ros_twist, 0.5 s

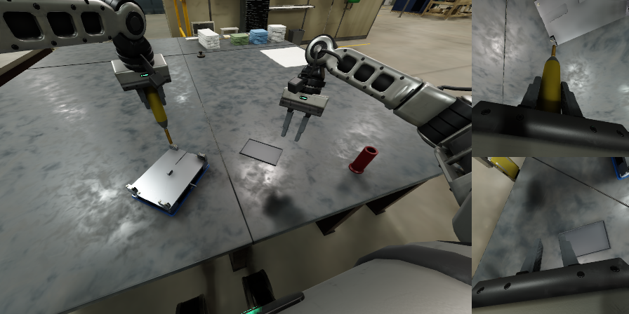R 425 -298 154, -23 27 -94, 76 65 0, 30. L 609 60 224, 31 5 -95, -18 98 0, 34. Base. Head -18 47. Camera 115 -25 462, 65 -21 -73, -31 -95 0

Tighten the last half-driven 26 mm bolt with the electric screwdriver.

right_twist: {linear: {x: 0.000, y: 0.000, z: 0.000}, angular: {x: 0.00, y: 0.00, z: 0.00}}
right_gripper: {position: 0.030}
left_twist: {linear: {x: -0.001, y: 0.000, z: -0.003}, angular: {x: 0.00, y: 0.00, z: 0.00}}
left_gripper: {position: 0.000}
cmd_vel: {linear: {x: 0.000, y: 0.000}, angular: {z: 0.000}}
head: {pan: 0.00, tilt: 0.00}
